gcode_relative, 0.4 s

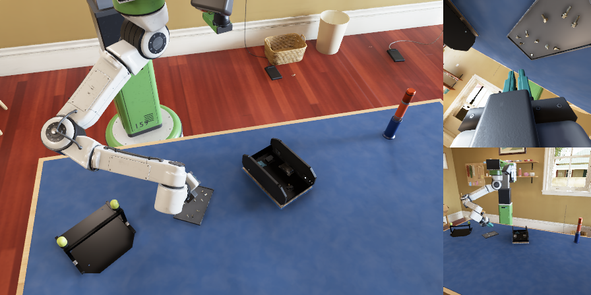R 607 -1 848, -57 49 -66, -1 -81 -59, 9. Base. Camera 1274 -228 1819, -59 30 -75, 45 89 0

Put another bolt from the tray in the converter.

G91 G1 X0.3 Y-24.1 Z-3.5 A-15.4 B17.4 C-17.7 S9.6
